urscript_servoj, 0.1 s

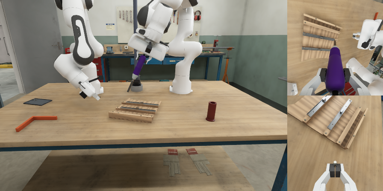R joints -18 10 28 149 72 38 17, 453 -218 863, 0 65 -76, 95 22 19, 2. L joints 13 -12 23 139 38 43 10, 445 33 1069, 0 -42 -91, 0 -91 42, 33. Camera 1343 5 1186, -94 4 -33, 4 100 0
servoj([-0.3096, 0.1761, 0.4877, 2.6089, 1.2515, 0.6590, 0.3037]) # right
rq_move(250) # right
servoj([0.2239, -0.2174, 0.3973, 2.4284, 0.6592, 0.7526, 0.1721]) # left
rq_move(149) # left

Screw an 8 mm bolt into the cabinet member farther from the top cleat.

servoj([-0.2918, 0.2395, 0.5662, 2.5647, 1.3893, 0.6606, 0.3484]) # right
rq_move(255) # right
servoj([0.2243, -0.2194, 0.3955, 2.4285, 0.6631, 0.7547, 0.1689]) # left
rq_move(255) # left
